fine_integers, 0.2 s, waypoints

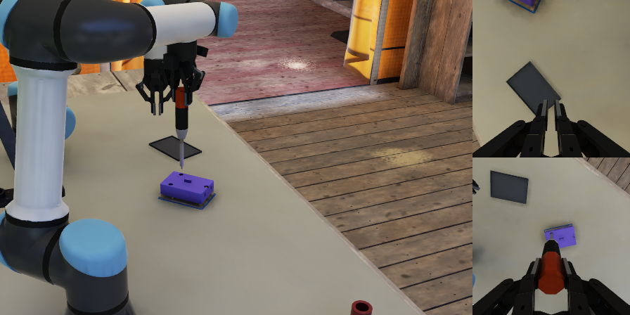R 404 62 281, 0 0 -100, 51 -86 0, 32. L 420 325 142, -6 -19 -98, -94 34 -1, 10. Camera -116 -1371 876, 39 80 -45, 91 -41 4
40405,6154,28134,-30260,-8334,-39,3248,41979,32491,14159,17149,-24391,1821,1000

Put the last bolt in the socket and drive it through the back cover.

40410,6154,28250,-30261,-8336,-45,2275,41288,34283,13070,17963,-25679,175,1060
